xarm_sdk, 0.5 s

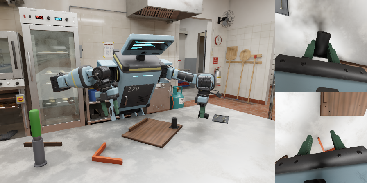R 465 -352 150, 12 17 -98, 70 69 20, 53. L 561 201 73, -1 1 -100, 53 -85 -1, 33. Base. Camera 1282 -627 421, -87 45 -19, 47 89 -1
right.set_servo_cartesian([464.9, -352.4, 150.4, 168.2, -2.2, 135.1])
right.set_gripper_position(409)
left.set_servo_cartesian([560.6, 200.6, 73.2, -179.5, 0.2, 32.2])
left.set_gripper_position(257)
base.move(0.0, 0.0, 0.0)

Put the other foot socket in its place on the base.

right.set_servo_cartesian([489.5, -269.7, 224.1, 151.1, -3.7, 156.3])
right.set_gripper_position(432)
left.set_servo_cartesian([548.5, 137.1, 110.6, -173.3, -12.1, 8.5])
left.set_gripper_position(1)
